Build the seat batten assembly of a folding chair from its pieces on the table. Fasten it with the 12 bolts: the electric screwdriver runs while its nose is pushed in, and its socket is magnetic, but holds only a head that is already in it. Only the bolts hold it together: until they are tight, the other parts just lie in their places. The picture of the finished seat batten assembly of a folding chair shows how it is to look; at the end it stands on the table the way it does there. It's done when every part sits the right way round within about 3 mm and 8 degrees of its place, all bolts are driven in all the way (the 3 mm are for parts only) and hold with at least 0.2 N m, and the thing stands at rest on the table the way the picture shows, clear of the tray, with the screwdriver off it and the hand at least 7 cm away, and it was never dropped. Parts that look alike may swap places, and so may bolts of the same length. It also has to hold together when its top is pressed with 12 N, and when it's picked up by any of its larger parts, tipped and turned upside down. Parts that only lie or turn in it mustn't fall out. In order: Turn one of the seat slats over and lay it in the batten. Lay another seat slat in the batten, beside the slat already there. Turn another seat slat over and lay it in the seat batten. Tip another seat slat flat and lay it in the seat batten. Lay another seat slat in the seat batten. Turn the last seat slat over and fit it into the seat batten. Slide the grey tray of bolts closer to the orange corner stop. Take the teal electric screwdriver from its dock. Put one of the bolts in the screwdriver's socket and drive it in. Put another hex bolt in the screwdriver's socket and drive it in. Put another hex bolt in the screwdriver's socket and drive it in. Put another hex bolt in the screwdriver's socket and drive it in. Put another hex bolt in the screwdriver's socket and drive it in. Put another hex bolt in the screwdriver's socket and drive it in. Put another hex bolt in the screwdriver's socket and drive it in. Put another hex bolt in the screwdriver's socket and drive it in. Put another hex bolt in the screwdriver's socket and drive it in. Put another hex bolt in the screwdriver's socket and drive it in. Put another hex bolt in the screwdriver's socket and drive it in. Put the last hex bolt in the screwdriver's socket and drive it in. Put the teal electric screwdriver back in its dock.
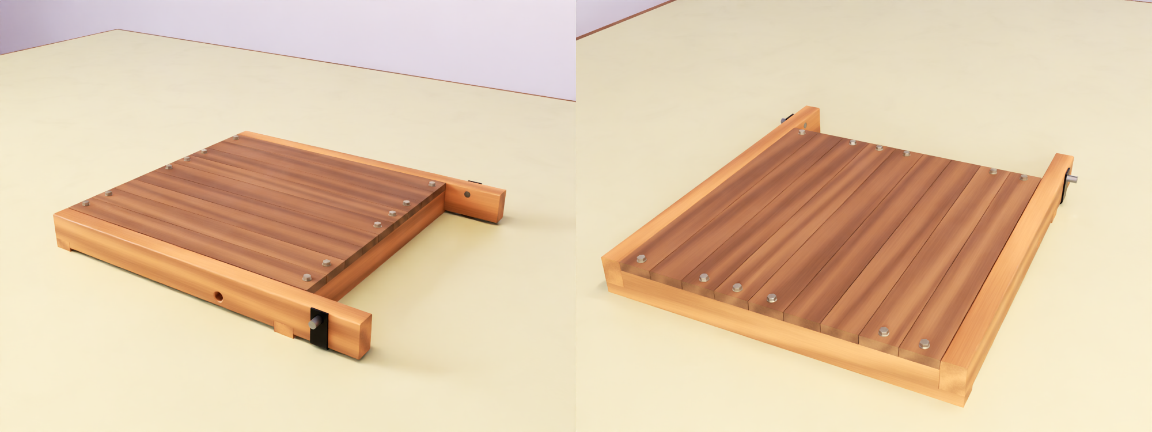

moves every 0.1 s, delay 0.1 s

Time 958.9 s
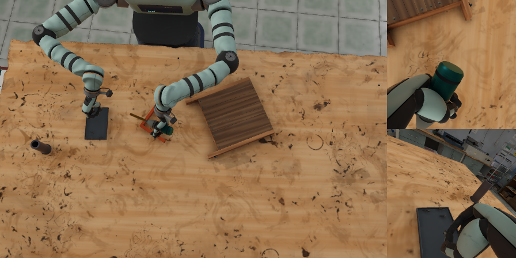C576 R400853357527594479429505429000t515532590i516543592m505537558e348816430 L463831328443543430465410473000t513459600i519460602m504470597e535805397

R519489502494489487500
R519488501494488487500
R519487501494488487500
R518488501494489487500t500502499
